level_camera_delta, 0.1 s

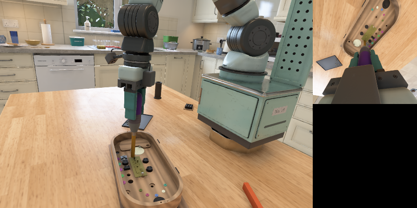R -45 200 469, -1 100 -3, -38 -3 -92, 34. Camera 370, 2 35 94, 100 -7 0

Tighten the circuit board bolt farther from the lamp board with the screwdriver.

R504501510492500503466
